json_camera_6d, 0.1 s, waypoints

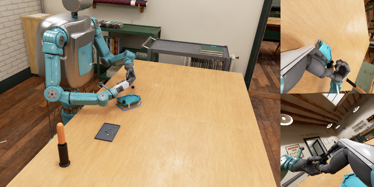R -82 -87 1551, 26 -43 87, 89 -24 -38, 24, tips 15 20 124, 15 74 125, 7 43 74. L -78 -95 1573, -26 43 -87, -37 -87 -32, 8, tips 16 -30 124, 15 -61 125, 7 -45 62. Base. Camera 783, 4 -89 -45
{"right": {"position": [-0.082, -0.087, 1.551], "rotation": [-0.369, -0.873, -0.319, 0.893, -0.238, -0.381], "gripper": 0.024, "thumb": [0.015, 0.020, 0.124], "index": [0.015, 0.074, 0.125], "middle": [0.007, 0.043, 0.074]}, "left": {"position": [-0.078, -0.095, 1.573], "rotation": [0.893, -0.241, -0.381, -0.371, -0.872, -0.318], "gripper": 0.008, "thumb": [0.016, -0.030, 0.124], "index": [0.015, -0.061, 0.125], "middle": [0.007, -0.045, 0.062]}, "base": [0.000, 0.000, 0.000]}

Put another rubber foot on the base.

{"right": {"position": [-0.080, -0.090, 1.557], "rotation": [-0.378, -0.869, -0.319, 0.892, -0.250, -0.376], "gripper": 0.024, "thumb": [0.015, 0.020, 0.124], "index": [0.015, 0.074, 0.125], "middle": [0.007, 0.044, 0.073]}, "left": {"position": [-0.078, -0.095, 1.573], "rotation": [0.893, -0.241, -0.381, -0.371, -0.872, -0.318], "gripper": 0.000, "thumb": [0.016, -0.040, 0.121], "index": [0.017, -0.052, 0.122], "middle": [0.007, -0.044, 0.064]}, "base": [0.000, 0.000, 0.000]}
